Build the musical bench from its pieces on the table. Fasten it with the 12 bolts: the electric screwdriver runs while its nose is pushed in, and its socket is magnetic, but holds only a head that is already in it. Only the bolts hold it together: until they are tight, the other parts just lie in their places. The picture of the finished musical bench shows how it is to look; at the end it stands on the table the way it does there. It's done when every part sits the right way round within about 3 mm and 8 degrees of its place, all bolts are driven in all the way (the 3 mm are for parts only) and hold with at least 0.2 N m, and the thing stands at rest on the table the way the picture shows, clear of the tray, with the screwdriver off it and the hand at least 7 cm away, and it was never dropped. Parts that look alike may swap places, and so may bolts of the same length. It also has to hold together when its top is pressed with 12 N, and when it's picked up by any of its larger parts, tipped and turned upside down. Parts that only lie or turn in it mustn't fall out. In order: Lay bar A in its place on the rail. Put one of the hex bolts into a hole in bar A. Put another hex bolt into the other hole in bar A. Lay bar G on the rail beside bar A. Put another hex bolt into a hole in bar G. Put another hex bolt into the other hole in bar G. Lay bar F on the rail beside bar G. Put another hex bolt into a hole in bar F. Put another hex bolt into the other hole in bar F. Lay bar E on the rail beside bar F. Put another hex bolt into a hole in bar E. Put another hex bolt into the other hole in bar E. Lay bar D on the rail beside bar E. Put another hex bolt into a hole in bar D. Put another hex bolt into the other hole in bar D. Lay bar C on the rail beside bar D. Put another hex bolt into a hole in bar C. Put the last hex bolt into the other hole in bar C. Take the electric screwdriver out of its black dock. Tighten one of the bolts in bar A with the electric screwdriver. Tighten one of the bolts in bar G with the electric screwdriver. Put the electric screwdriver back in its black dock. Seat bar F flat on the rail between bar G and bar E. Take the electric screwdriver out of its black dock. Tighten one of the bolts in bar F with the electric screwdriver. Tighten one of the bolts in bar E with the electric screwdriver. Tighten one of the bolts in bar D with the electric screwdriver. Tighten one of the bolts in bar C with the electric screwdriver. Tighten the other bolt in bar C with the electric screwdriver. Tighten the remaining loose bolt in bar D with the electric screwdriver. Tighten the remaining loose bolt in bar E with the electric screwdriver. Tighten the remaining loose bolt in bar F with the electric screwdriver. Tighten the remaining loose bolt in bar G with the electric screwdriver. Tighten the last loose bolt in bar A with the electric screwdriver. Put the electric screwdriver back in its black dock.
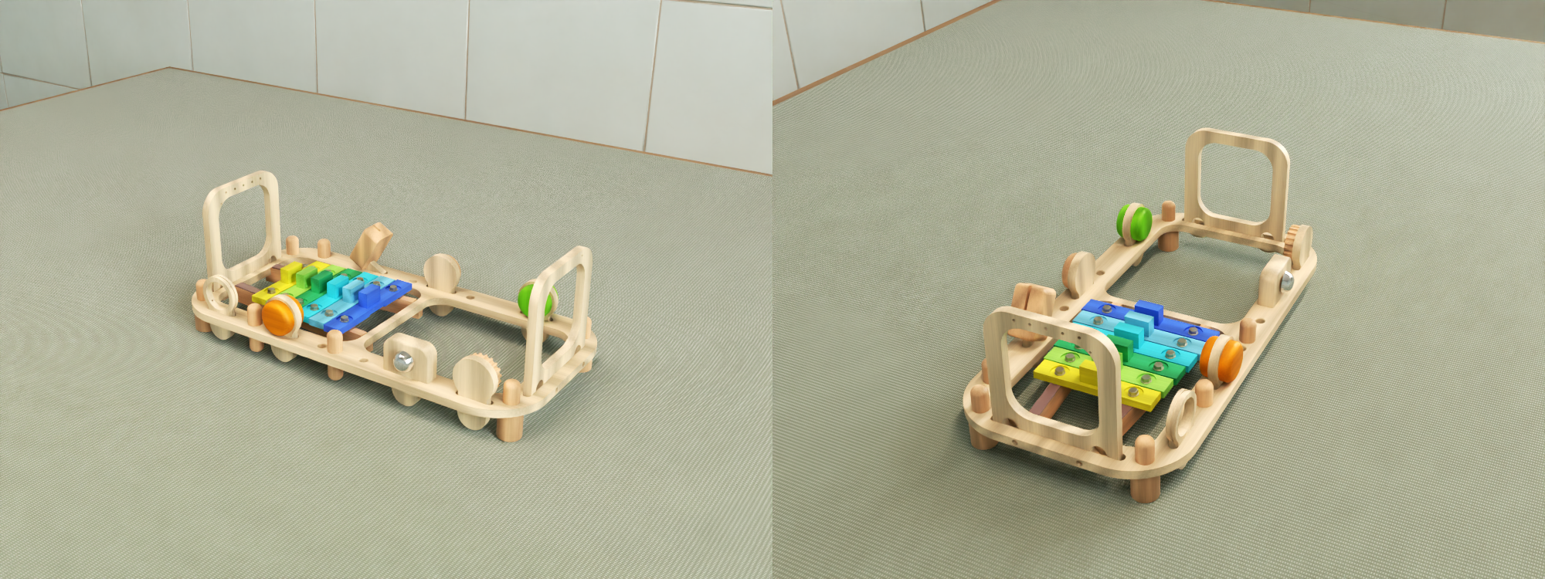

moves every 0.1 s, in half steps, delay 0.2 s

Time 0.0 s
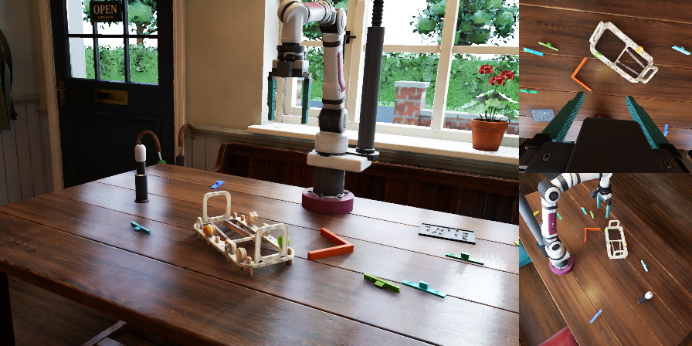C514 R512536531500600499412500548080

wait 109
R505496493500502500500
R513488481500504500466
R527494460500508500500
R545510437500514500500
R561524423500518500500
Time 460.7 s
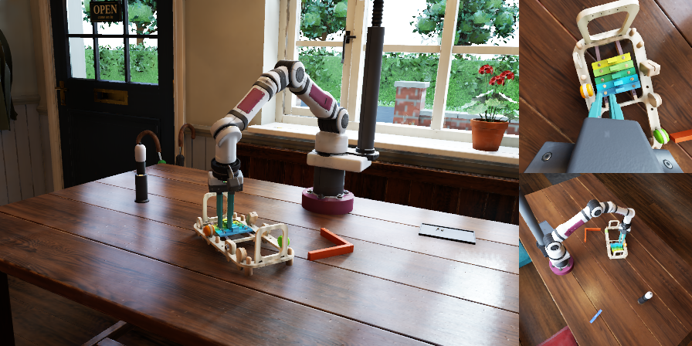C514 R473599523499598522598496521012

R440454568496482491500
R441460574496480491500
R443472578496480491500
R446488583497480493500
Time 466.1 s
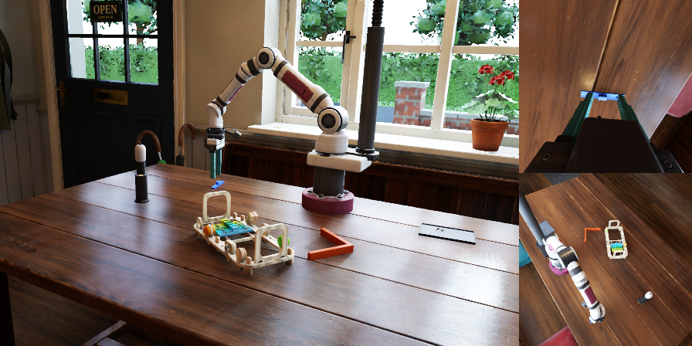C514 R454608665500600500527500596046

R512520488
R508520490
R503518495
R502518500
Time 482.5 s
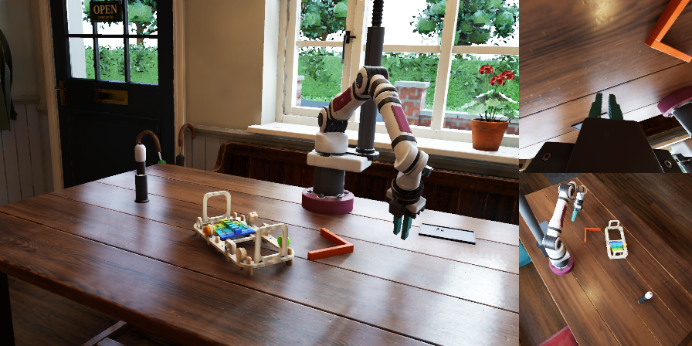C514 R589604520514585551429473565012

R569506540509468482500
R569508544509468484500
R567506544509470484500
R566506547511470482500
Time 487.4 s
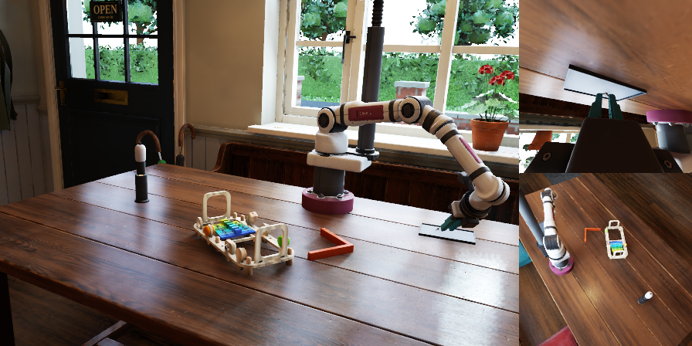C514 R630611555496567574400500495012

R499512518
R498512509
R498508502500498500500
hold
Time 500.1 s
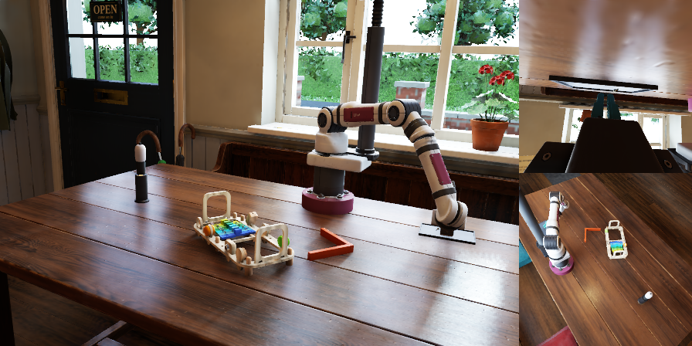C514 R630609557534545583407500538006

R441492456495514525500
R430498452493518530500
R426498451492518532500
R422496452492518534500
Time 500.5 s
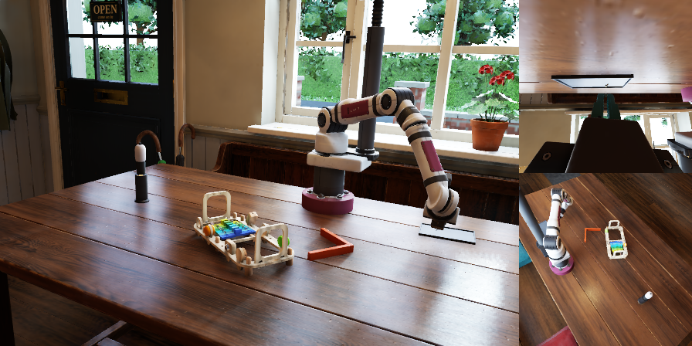C514 R622606550534552578412489546006

R422496454492518532500
R422498456492520532500
R421500458492520532500
R417500461492522532500
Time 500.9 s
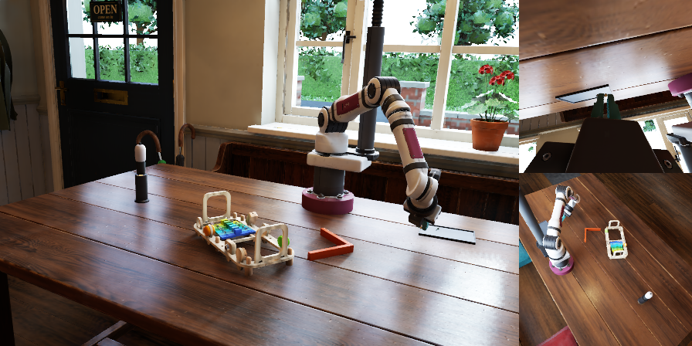C514 R603605539531565569426472561006

R414500465491522530500
R412498466491522530500
R413496468493522530500
R411494470493524530500
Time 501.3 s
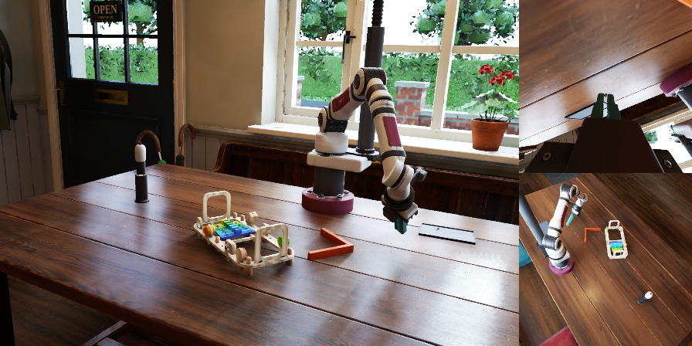C514 R588605532528574561442463572006

R409496472491524530500
R410494476491524530500
R409492480493524528500
R409490482493526528500
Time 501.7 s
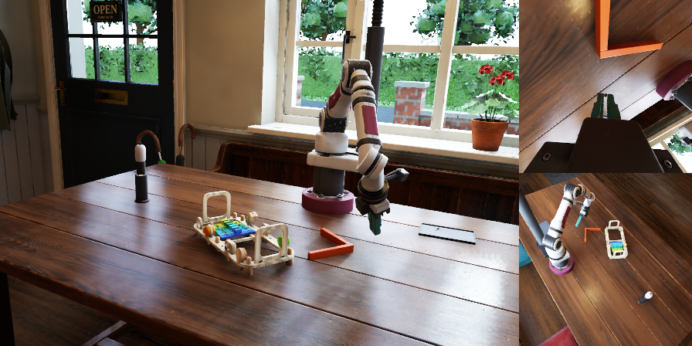C514 R567604525522583551467457584006

R407490483491526528500
R410490486491526528500
R409488491491526528500
R407486493493526528500
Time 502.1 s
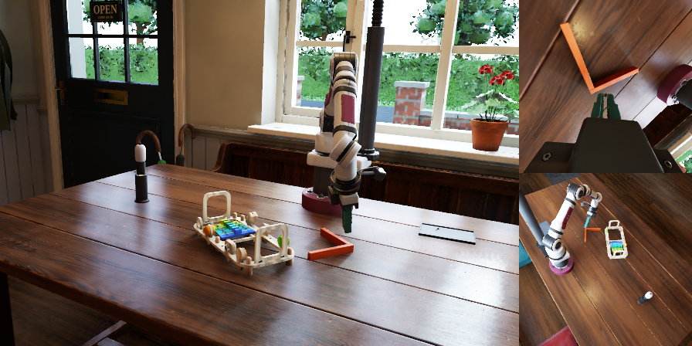C514 R548601522515589542493458591006

R406484495493526526500
R406482499491528526500
R407482503491528526500
R406484508493528526500
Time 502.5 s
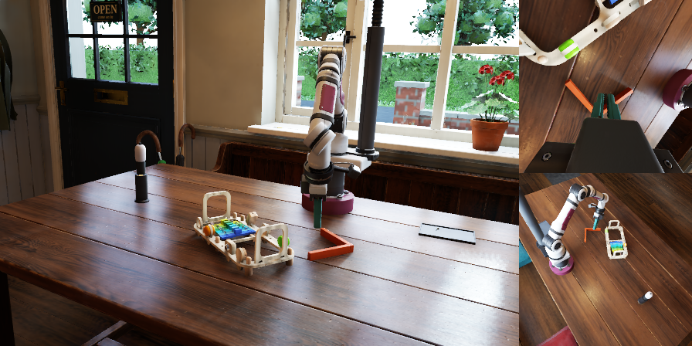C514 R528598521506594535518465592006

R404486508491528526500
R408490511491528526500
R412496517491528526500
R412502521490528524500
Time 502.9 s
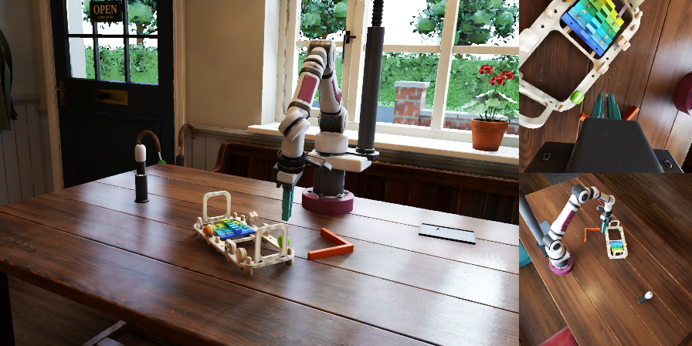C514 R511595522498596529540475588006

R419510521490526522500
R442530517493518518500
R467548510496510513500
R487544505
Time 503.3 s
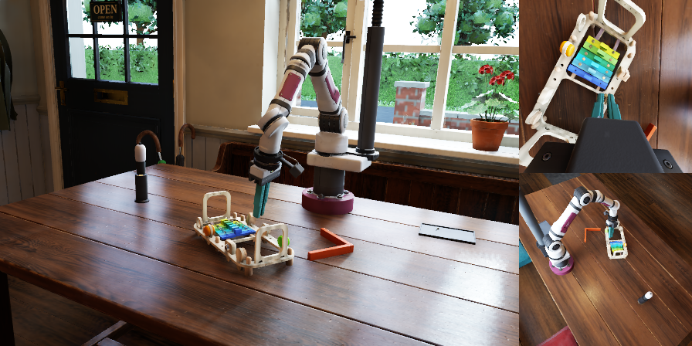C514 R493598527487596523560489579006

R496530501498502502500
R500516500
hold
hold
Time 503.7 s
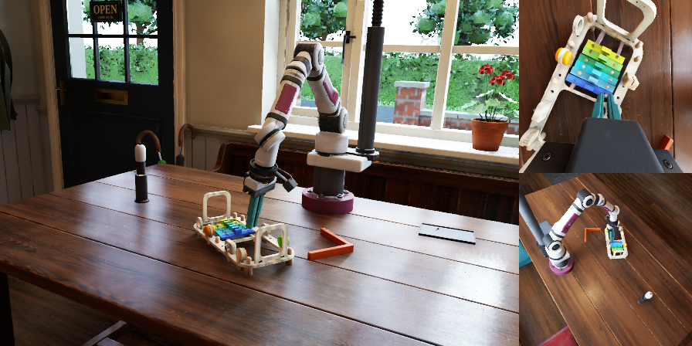C514 R491604527485596523562491578006

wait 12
R500500500500498500500
R498502498498496502500
R498504498497496505500
R500504498499496506500
R500504500
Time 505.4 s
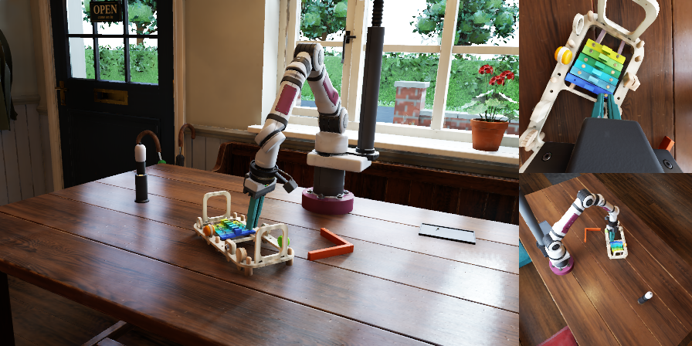C514 R491605527484596522561492579006

R500502500500498502500
hold
hold
hold
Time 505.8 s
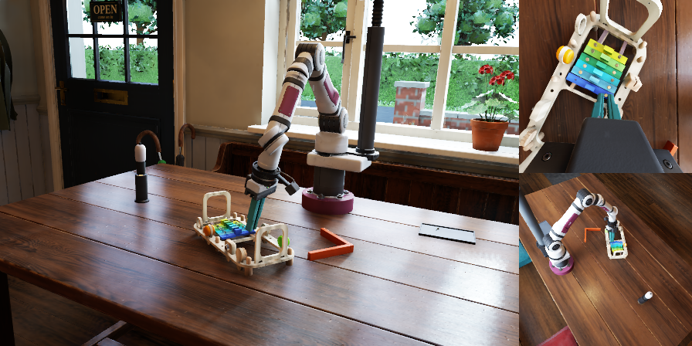C514 R491606527481596522560494580006

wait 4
R500502500
R500506500
R500508500
R500508500
R500506502
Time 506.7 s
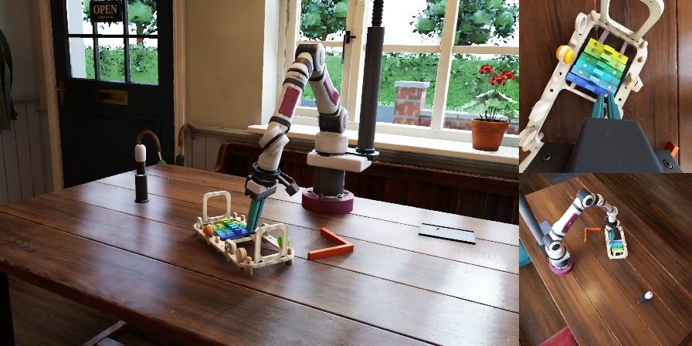C514 R491607527481596521560494580006

hold
hold
hold
hold
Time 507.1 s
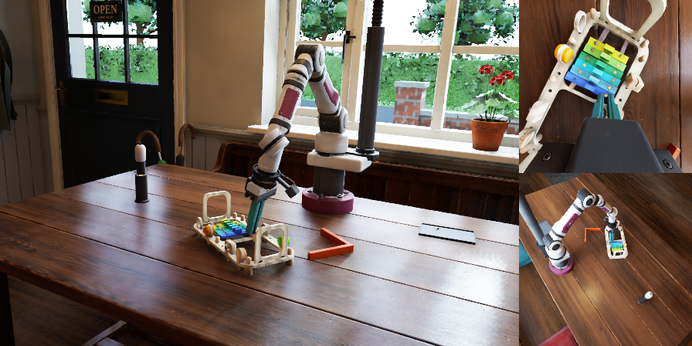C514 R491607527481596521560494580006

hold
hold
hold
hold
R500500500500500500514
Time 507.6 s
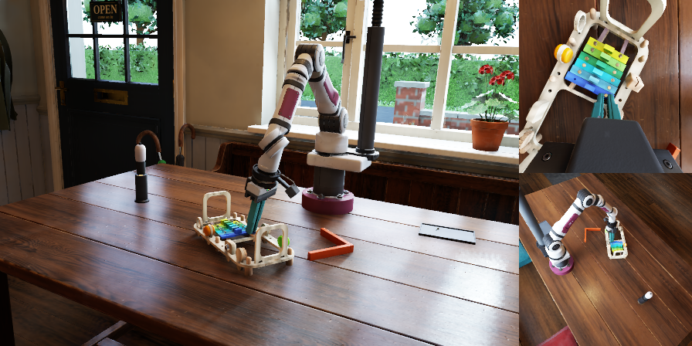C514 R491607527481596521560494580006

R500500500500500500506
hold
hold
hold
hold
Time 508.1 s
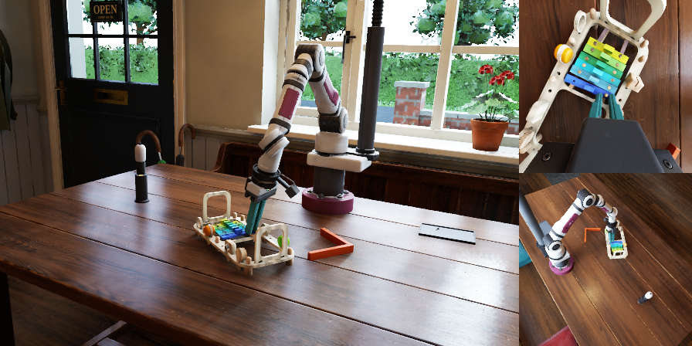C514 R491607527481596521560494580012

hold
hold
hold
hold
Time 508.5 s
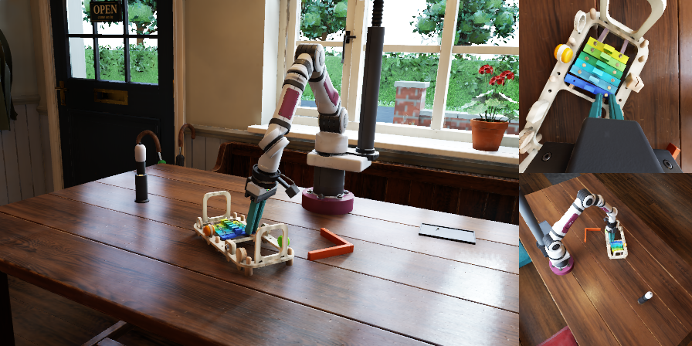C514 R491607527481596521560494580012

hold
hold
hold
hold
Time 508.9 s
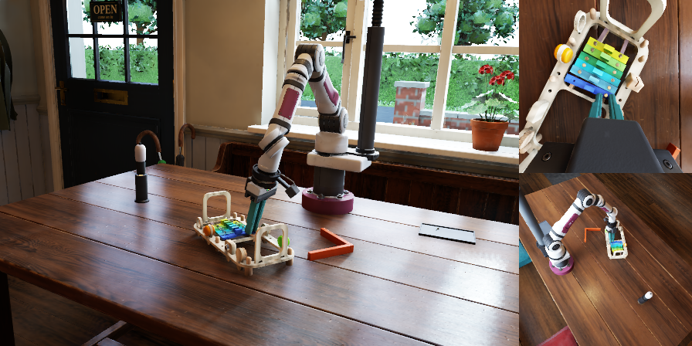C514 R491607527481596521560494580012

hold
hold
hold
hold
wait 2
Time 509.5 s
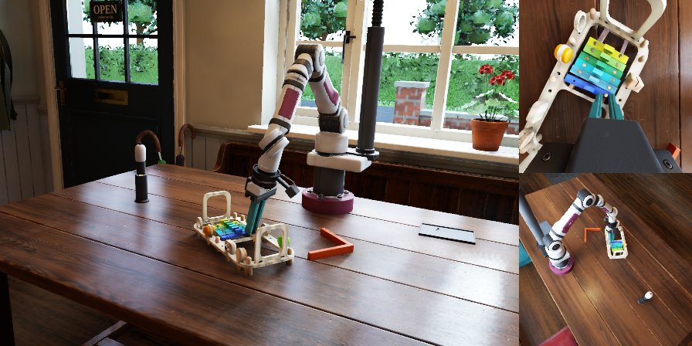C514 R491607527481596521560494580012

hold
hold
hold
hold
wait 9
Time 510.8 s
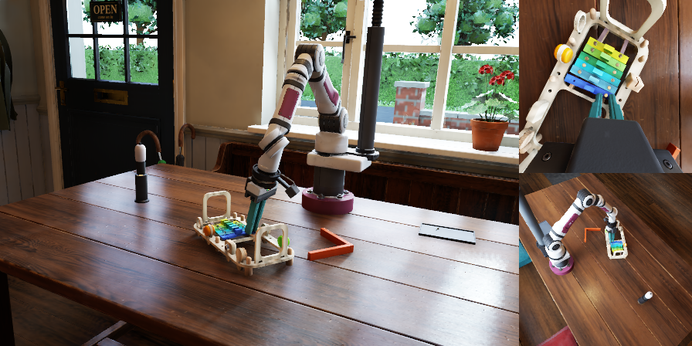C514 R491607527481596521560494580012

R502486500
R502464500
R509448496502494500500
R522444490506484497500
R534456484509474496500
R541474480511468496500
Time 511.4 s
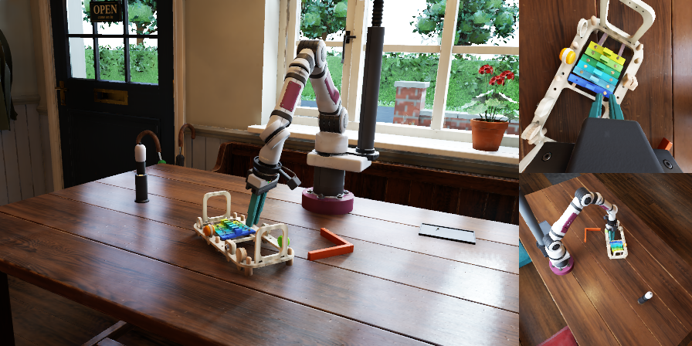C514 R492599527480596521557494582012

R545490479511464496500
R545498481513464495500
R543500482513464495500
R543500480513464495500
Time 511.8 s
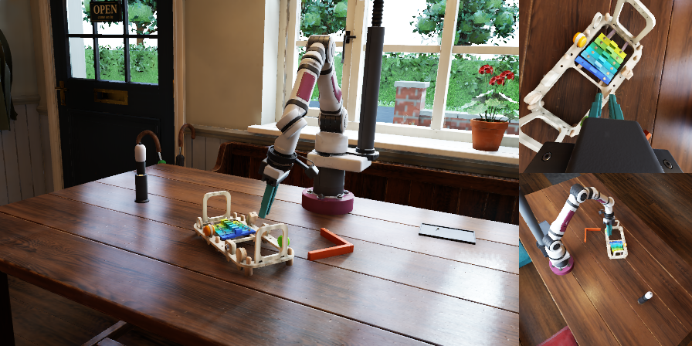C514 R500594523477595523539487591012

R543500482512464498500
R546500483512464498500
R546500485513464495500
R546502485513464495500
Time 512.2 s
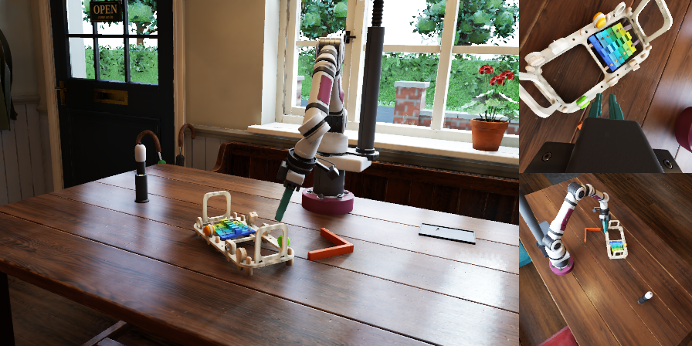C514 R509594519472593526513477596012

R546506485513466495500
R548508487514466497500
R549508489514464497500
R547508491514464497500
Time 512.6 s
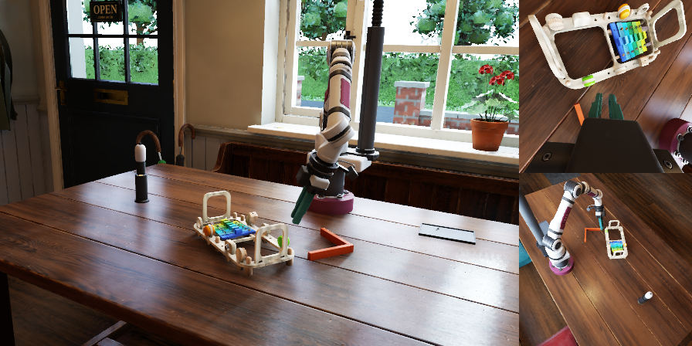C514 R519595516468591527487467594012

R547506491514464497500
R547506491514466497500
R550506493514466497500
R550506495516466497500
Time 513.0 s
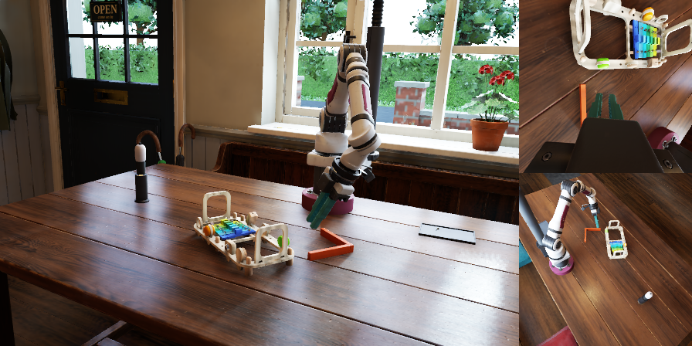C514 R531596513460588526460458581012

R548504497516466499500
R546506497514464499500
R547508499514464499500
R549506501516466499500
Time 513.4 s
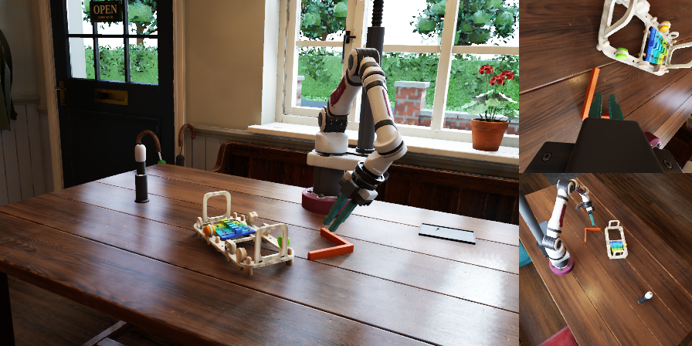C514 R541598512454585525441449563012

R549504501516466499500
R549504501516466499500
R549504503516466501500
R550504505516466501500
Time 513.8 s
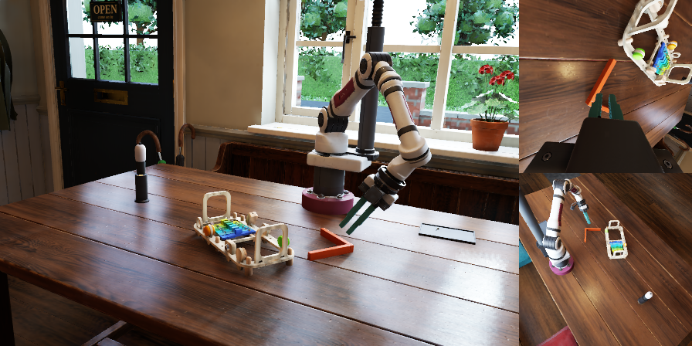C514 R552599513448582522428444540012

R548506507516466501500
R548508507516466501500
R549506509517466503500
R549504509517466503500
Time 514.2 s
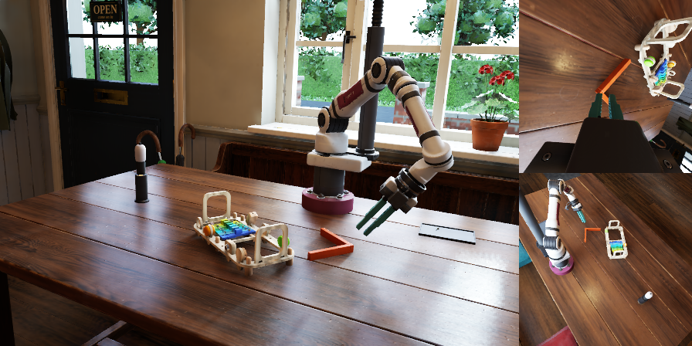C514 R561600514442580518422440517012

R549502511517466503500
R547504513517466503500
R546506516517468503500
R546504518517468505500
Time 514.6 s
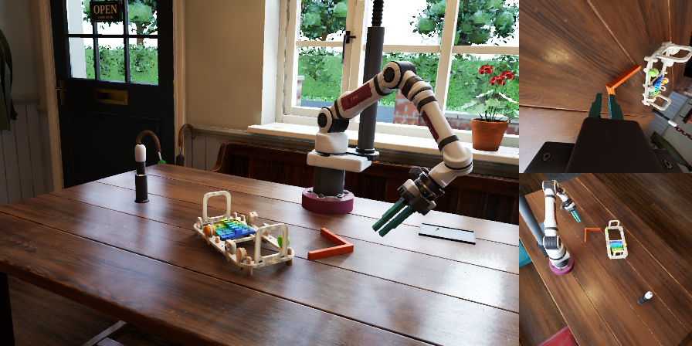C514 R572601516436576511424437485012

R548504517517466505500
R548504517517466505500
R546504518518468507500
R546504520518468507500
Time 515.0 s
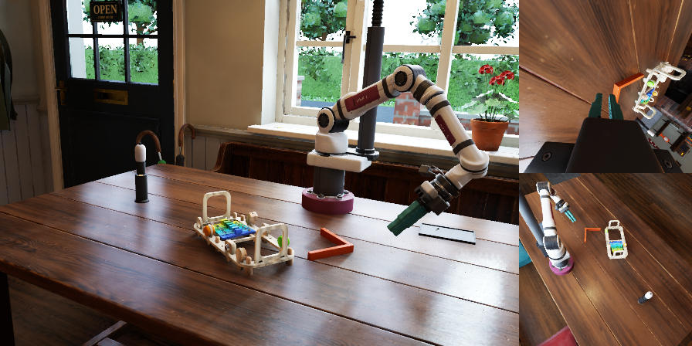C514 R583602520431572504433438459012

R547504522518468507500
R547506522518468507500
R545504524518468509500
R544504526518466509500
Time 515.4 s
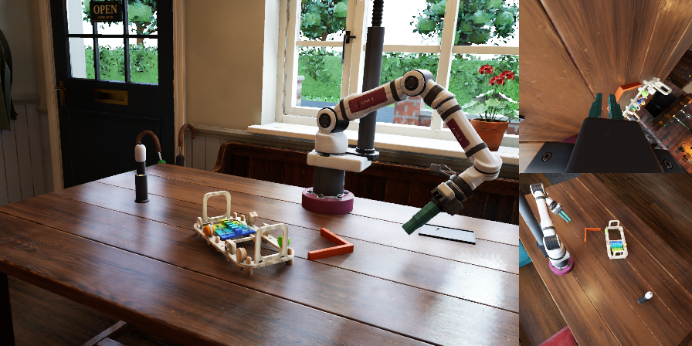C514 R593603524427568495449441437012

R544504528518466509500
R544504530516468509500
R545504532516470511500
R542504531516468511500
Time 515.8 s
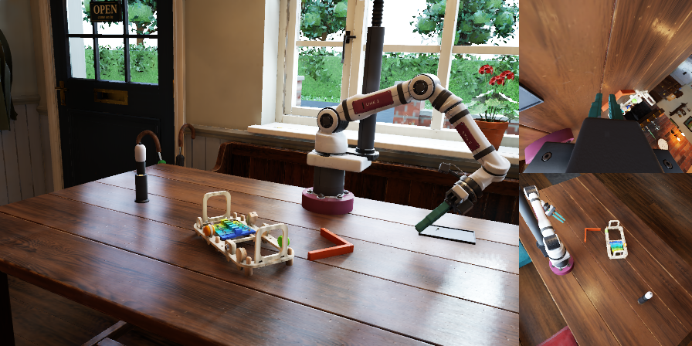C514 R602603530424564485471447420012

R540504531516468511500
R541504535517468513500
R540504537517468513500
R538504540517470513500
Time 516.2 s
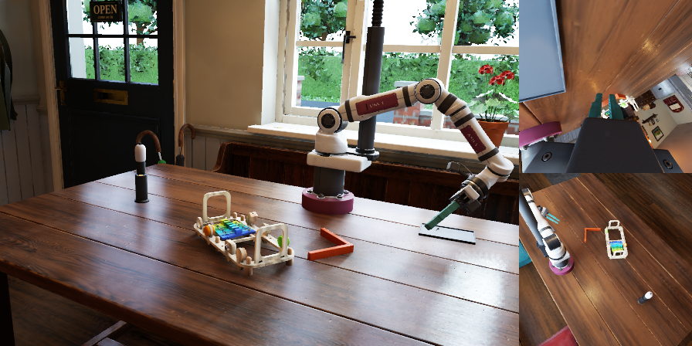C514 R610604536424560476493455411012

R538504542517470515500
R538504542515468515500
R536502542515468515500
R534502542515470515500
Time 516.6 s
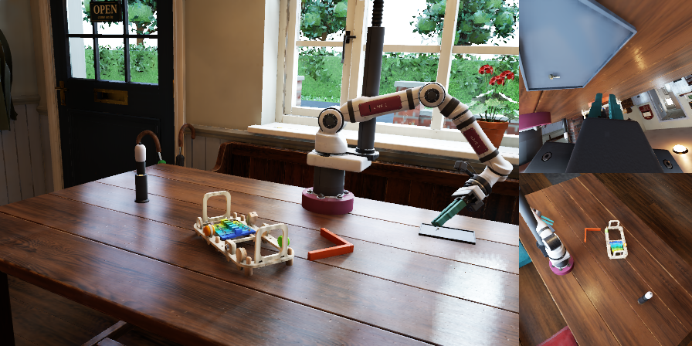C514 R618605545424555465518466408012

R533504545515470517500
R531504547514470518500
R531504547514470518500
R527504548514470518500
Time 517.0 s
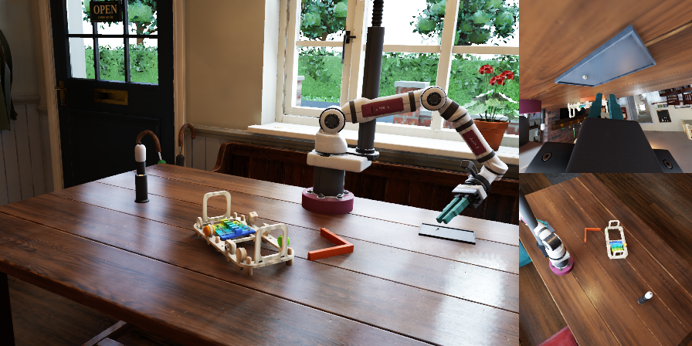C514 R626605555428550452546482413012

R525506546512472518500
R522510543509474517500
R516518530506482511500
R507524513503492506500
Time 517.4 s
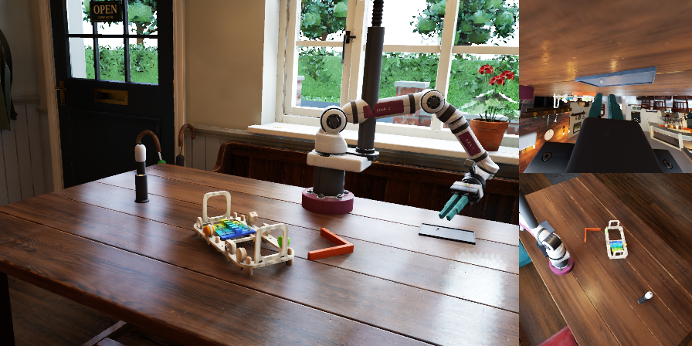C514 R632607565433545441565496424012

R501522504
hold
hold
hold
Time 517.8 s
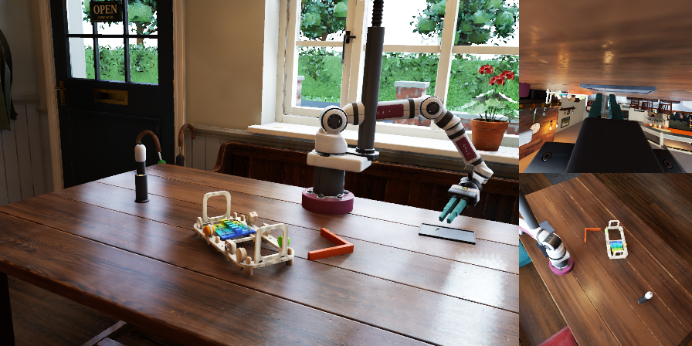C514 R633611568435543437570501428012

hold
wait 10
R498502498
R485502485502502500500
R472502471
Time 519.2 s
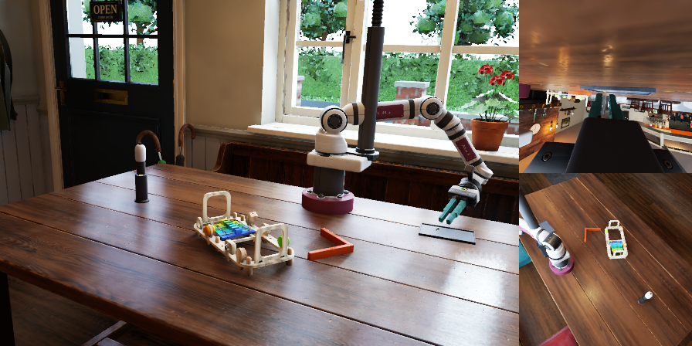C514 R633611568435544438570500428012

R468506469500504498500
R473510477
R485512486500502500500
R495512495
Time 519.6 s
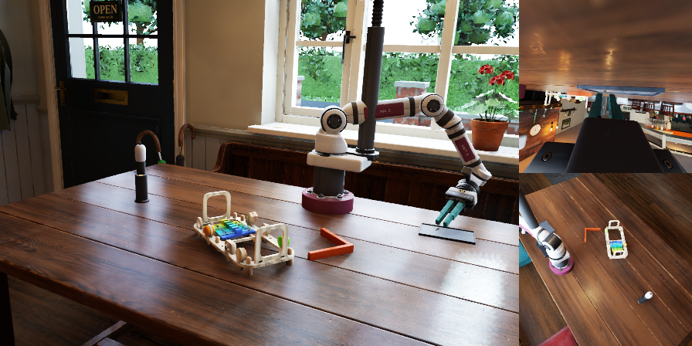C514 R628612563434545439568500427012

hold
R500502502500500500488
hold
hold
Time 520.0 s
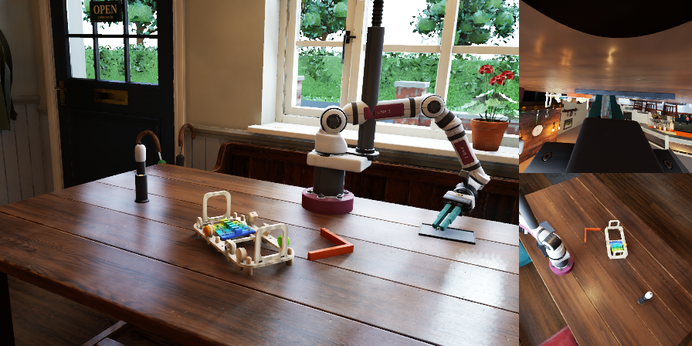C514 R627613562434544440567500426012

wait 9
R502500502
R507494505
R512488508
R510486508
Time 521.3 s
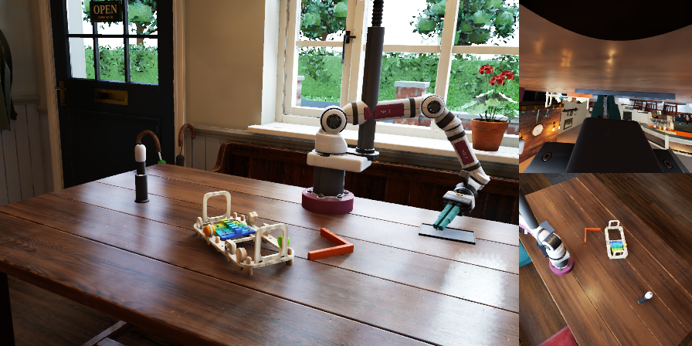C514 R627613562434544440567500426006

R507490507
R503494504
hold
hold
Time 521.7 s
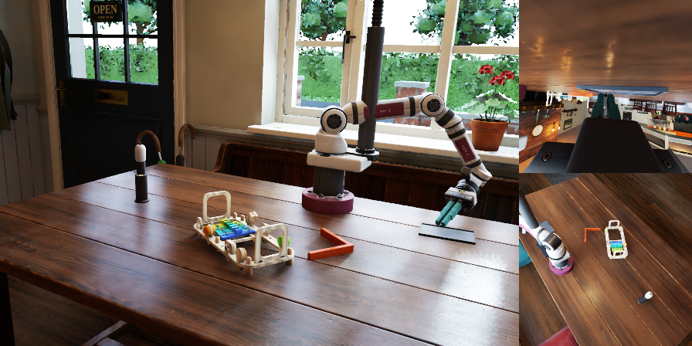C514 R629611563434545440567500426006

hold
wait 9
R500494498
R497480494498504498500
R493472487495510493500
